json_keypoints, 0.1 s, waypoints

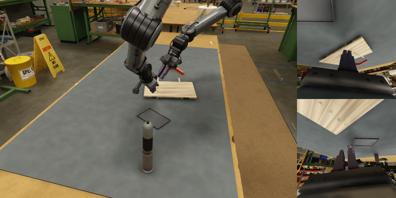R 313 46 147, 13 65 -75, -98 0 -18, 14. L 309 118 90, 12 -56 -82, 95 -16 25, 2. Base. Camera -255 855 626, 53 -65 -54, -78 -63 1
{"right": {"points": [296.7, -31.4, 237.1, 329.5, 46.4, 150.1, 296.1, 46.4, 144.1]}, "left": {"points": [294.4, 184.8, 188.8, 319.5, 116.4, 92.8, 299.0, 119.9, 87.4]}, "base": [0.0, 0.0, 0.000]}

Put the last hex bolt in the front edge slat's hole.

{"right": {"points": [298.9, -20.9, 225.5, 331.7, 56.7, 138.4, 298.3, 56.8, 132.5]}, "left": {"points": [304.6, 178.2, 177.9, 328.5, 90.1, 99.3, 308.8, 90.5, 95.5]}, "base": [0.0, 0.1, -0.001]}
